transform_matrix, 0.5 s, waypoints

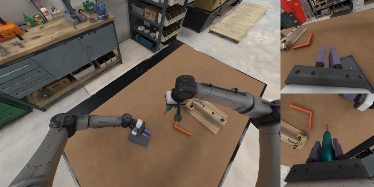R 433 -171 293, 2 1 -100, -1 100 1, 34. L 312 -55 91, -43 -87 -22, -74 48 -47, 14. Base. Head 0 60. Camera 227 0 767, 50 0 -87, 0 -100 0
right matrix: -1.000 -0.006 0.024 0.433 -0.006 1.000 0.006 -0.171 -0.024 0.006 -1.000 0.293; gripper: 0.034
left matrix: -0.516 -0.739 -0.433 0.312 0.043 0.483 -0.875 -0.055 0.855 -0.470 -0.217 0.091; gripper: 0.014
base: 0.000 0.000 0.000
head: 0.001 1.046

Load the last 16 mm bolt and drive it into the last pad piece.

right matrix: -1.000 -0.006 0.025 0.469 -0.006 1.000 0.004 -0.271 -0.025 0.004 -1.000 0.290; gripper: 0.000
left matrix: -0.738 -0.173 -0.652 0.263 0.367 0.708 -0.603 -0.057 0.566 -0.685 -0.459 0.087
